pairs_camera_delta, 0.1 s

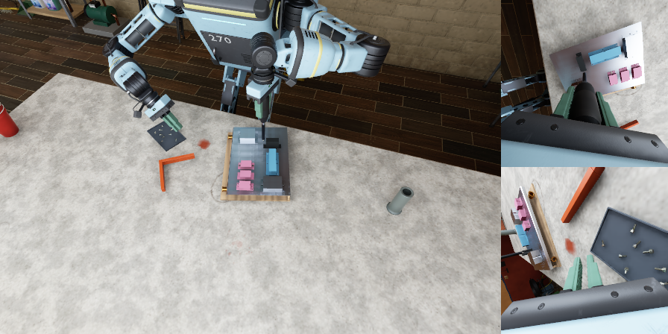R -285 -156 1119, 61 69 40, -74 30 61, 11. L 41 -185 924, 4 59 81, -55 69 -48, 37. Base. Camera 857, -3 -59 -81

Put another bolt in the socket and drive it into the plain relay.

R: position x=-14 y=-3 z=+8 rotation rx=-6.4 ry=-18.7 rz=-4.6 | L: position x=+2 y=+9 z=+15 grip=-10 | base forward=+0 left=+0 turn_left=+0.0
